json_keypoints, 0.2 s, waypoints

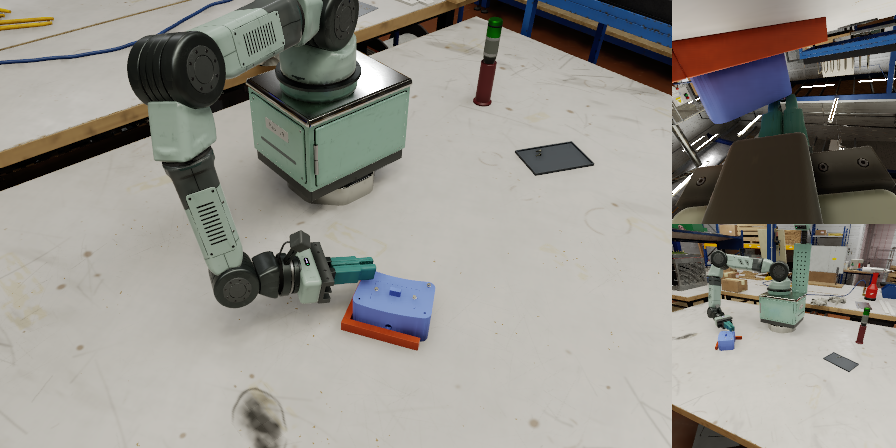R 319 -178 77, 39 91 -17, -92 39 3, 6. Camera 875 -688 816, -59 48 -65, 63 78 0
{"arm": {"points": [272.9, -286.5, 97.5, 331.1, -182.8, 76.9, 307.2, -172.5, 77.6]}}

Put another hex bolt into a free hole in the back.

{"arm": {"points": [272.9, -286.4, 97.0, 330.1, -182.3, 76.5, 308.4, -172.9, 77.1]}}
